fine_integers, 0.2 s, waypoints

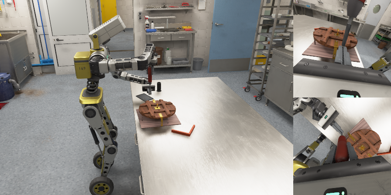R 435 38 294, 0 1 -100, 87 -50 0, 31. L 436 49 112, 0 -99 -11, -100 0 0, 2. Base. Camera 214 -1779 926, 10 90 -42, 99 -11 -1
43543,3836,29441,-27118,-15717,-81,3080,43556,4889,11164,12875,-12861,11556,172,0,0,0

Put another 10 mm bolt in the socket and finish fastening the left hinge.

43489,3843,29699,-27158,-15731,-38,0,43542,4918,11276,12830,-12823,11590,0,-1,0,-1
